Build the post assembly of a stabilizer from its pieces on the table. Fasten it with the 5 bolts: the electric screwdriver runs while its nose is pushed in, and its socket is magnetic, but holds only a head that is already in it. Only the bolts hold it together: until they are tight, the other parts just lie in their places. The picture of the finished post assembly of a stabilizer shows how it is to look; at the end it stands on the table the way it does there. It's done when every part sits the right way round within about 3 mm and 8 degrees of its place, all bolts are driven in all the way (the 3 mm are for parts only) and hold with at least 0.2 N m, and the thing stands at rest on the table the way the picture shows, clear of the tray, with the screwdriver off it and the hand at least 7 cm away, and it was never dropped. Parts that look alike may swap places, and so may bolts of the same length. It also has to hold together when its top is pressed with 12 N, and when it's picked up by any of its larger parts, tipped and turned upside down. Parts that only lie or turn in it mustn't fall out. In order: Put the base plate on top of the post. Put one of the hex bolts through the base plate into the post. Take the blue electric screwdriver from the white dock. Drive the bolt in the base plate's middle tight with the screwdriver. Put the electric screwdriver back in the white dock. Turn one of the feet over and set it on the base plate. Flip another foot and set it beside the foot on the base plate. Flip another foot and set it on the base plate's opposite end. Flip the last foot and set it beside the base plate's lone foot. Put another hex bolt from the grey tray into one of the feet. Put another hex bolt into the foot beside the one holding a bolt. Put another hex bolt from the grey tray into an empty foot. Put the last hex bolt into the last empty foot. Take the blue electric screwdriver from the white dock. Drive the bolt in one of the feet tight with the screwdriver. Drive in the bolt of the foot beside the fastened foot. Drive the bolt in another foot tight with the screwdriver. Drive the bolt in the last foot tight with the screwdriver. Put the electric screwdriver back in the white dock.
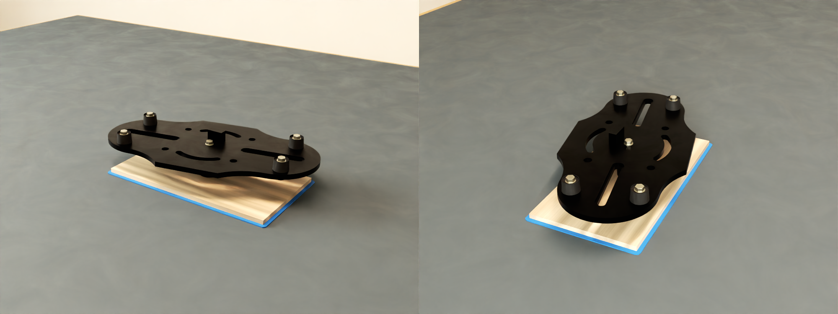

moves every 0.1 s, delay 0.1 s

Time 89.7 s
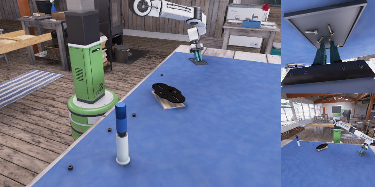C527 R614638651518577438596500528015e586551618

R503491500500487500500
R503491501500481500500
R503492502500476500500
R504493503500472500500
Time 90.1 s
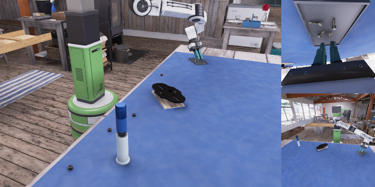C527 R615634651531577444588500548015e588546615

R504494503499470500500
R503494504499470500500
R502493503500470500500
R502493504500470500500
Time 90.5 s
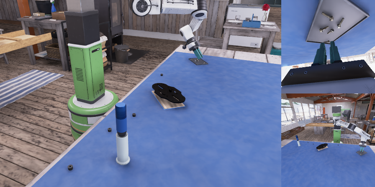C527 R616632652552576461560501580015e590538611

R501493504500470500500
R500493505500470500500
R499493504500470500500
R499493505500470500500
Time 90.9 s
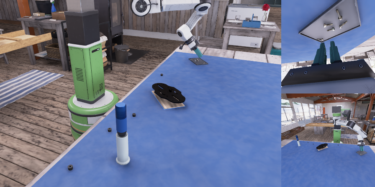C527 R617629654563576487520501598015e592529604

R498493505500470500500
R497493505500470500500
R495494505500470501500e500483475
R495494504500470501500e501491466
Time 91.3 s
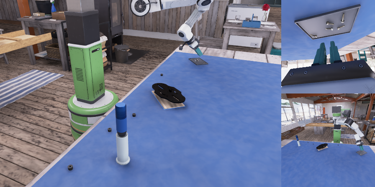C527 R616626656563576515476501597015e592520595

R495494504500470500500e500498460
R493494503500470500500e499503456
R492496503500470500500e498506457
R492496503501470500500e497505462
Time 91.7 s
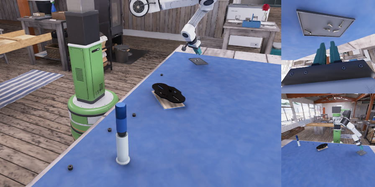C527 R613624658550577539437501578015e592518580

R491500503501473500500e497504473
R492500502501478500500e497501483
R494502501500485500500
R496502500500490501500
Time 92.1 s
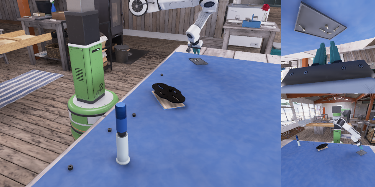C527 R610624659533577555414501551015e591520569

hold
hold
R499500500500500500500
hold
hold
R500500500
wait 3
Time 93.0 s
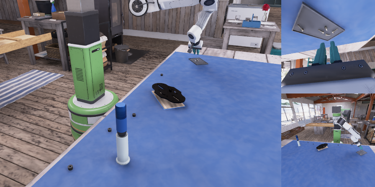C527 R609625659529577557411500545015e591518570

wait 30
R500501500
R500504500
R500510501500499500500
R500515501e502520496
R500519501
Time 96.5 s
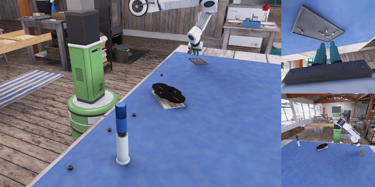C527 R609628659529577557410500544015e592522569

R499521500e501529492
R499519500500499500500
R500516499e499521493
R500512500
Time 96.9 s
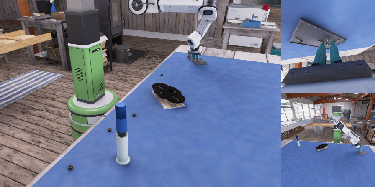C527 R609636659528577557410500544015e592530568

R499507499
R499503500e499509494
R500502499
hold
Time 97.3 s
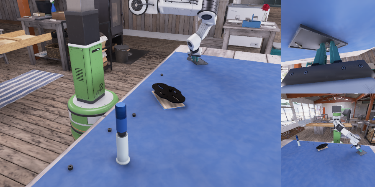C527 R608638659528577558410500544015e591535566

hold
hold
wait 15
R500503498
R499503497
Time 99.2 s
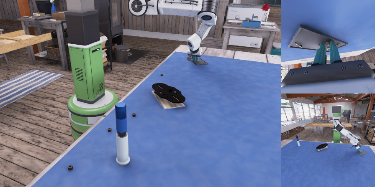C527 R608638659528577558410500544015e591536565

hold
hold
hold
hold
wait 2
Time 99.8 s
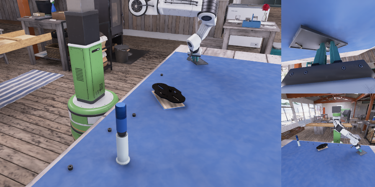C527 R608638659528576558410500544015e591536564

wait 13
R499503498
R498503497
R498502496499500500485
hold
hold
